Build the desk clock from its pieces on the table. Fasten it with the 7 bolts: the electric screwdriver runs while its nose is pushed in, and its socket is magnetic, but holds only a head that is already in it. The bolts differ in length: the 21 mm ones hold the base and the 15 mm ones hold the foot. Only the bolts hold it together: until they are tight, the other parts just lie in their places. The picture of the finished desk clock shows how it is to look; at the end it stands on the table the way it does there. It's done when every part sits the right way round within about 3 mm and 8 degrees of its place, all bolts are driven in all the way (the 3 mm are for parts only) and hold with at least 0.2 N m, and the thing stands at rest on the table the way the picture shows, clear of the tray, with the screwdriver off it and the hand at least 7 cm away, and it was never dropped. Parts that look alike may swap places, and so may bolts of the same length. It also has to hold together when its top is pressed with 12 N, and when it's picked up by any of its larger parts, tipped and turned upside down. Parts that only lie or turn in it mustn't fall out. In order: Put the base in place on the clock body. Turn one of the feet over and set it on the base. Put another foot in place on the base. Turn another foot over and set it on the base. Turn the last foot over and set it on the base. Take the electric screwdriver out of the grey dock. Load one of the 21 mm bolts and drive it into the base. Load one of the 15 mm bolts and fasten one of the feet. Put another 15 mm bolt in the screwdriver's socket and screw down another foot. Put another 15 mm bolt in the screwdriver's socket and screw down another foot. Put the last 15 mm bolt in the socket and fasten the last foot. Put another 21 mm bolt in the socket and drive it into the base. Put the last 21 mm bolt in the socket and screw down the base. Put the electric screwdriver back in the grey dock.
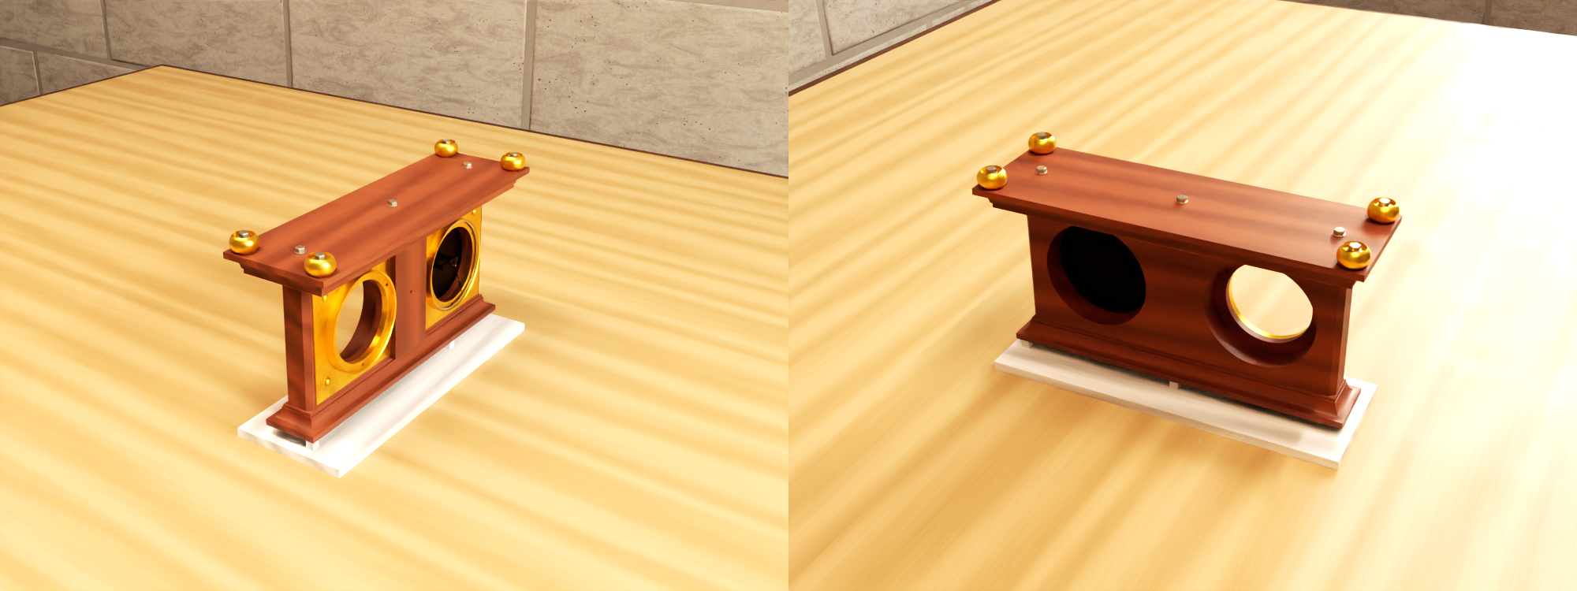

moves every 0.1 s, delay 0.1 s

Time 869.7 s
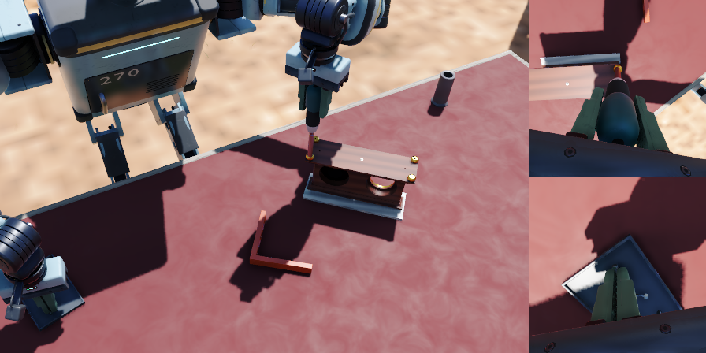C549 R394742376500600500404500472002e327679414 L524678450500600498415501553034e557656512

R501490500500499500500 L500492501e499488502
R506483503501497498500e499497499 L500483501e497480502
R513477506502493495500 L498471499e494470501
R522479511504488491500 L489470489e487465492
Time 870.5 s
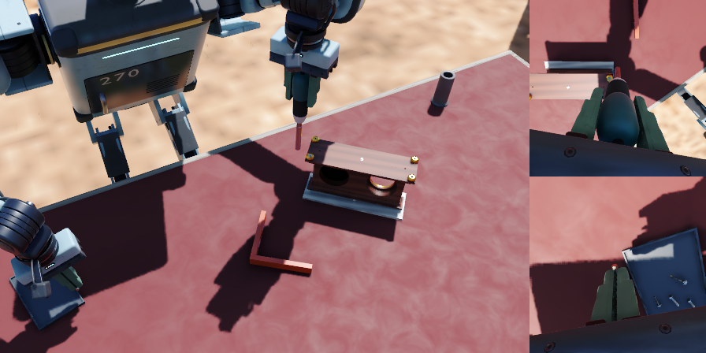C549 R411730383520597510418523447002e330677412 L515664440500600500412500548034e549635507

R541494518501482483500 L471505468500484500500e476493469
R541495518500482482500 L472508471499481500500
R541495518500483482500 L475511474499481500500
R541495518499484482500 L480516478500483500500
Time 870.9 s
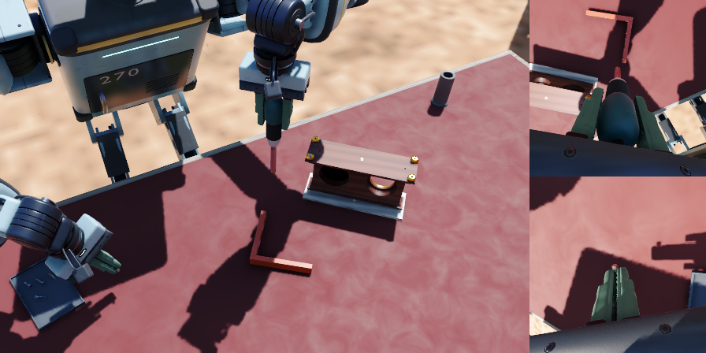C549 R429727391541589521445542428002e335681411 L503667426500600500403500524034e538632493

R541495518498484481500 L486519483500486500500
R541495519497485480500 L491521491499491500500
R541495519496486480500 L496519497e501506498
R541495518495486480500 L499514499500499500500
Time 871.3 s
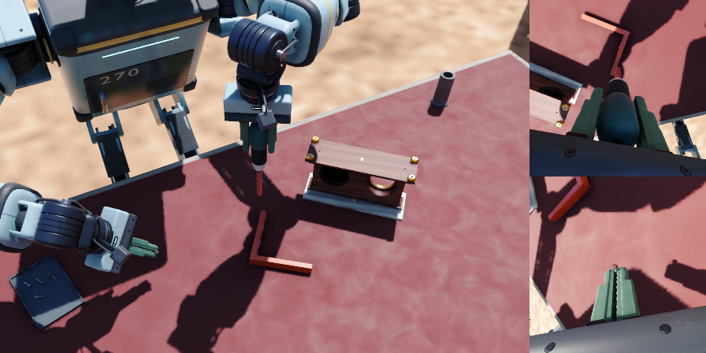C549 R447725399559575530477551417002e342688410 L497675420500600499400501507034e533635486

R540496518494487480500e519518501 L500508500
R540497518493488479500 L500504500
R540496518493489479500
R540496517493490479500
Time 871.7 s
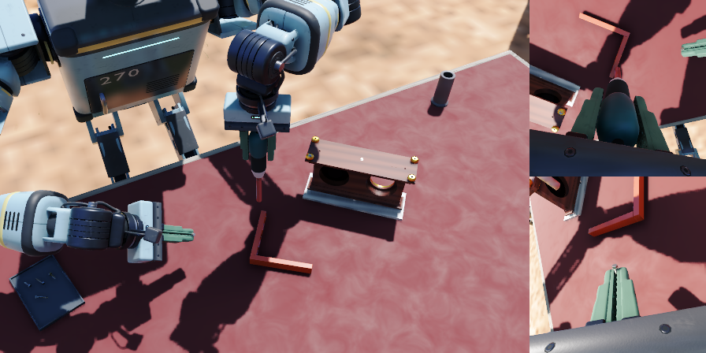C549 R465723408573558537510545411002e350696411 L497679419501600500400501506034e534637486

R539496517492491478500
R538496517491492478500
R537496516491493478500
R534496515491494479500
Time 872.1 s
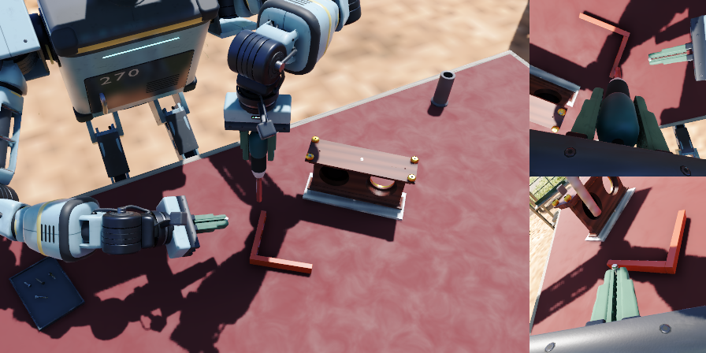C549 R482721415583537542534526410002e362708414 L497679419501600500400501506034e534637486

R530496513492496482500
R524496511493497485500
R518497508495498488500
R512498505497499491500
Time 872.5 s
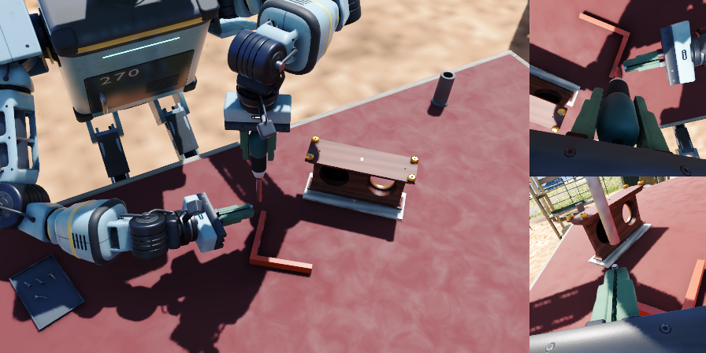C549 R494719420588519545544506411002e373717421 L497679419500600500400501506034e534637486

R507498503498500495500
R503500502498500498500
R501500501499500499500
R500500500
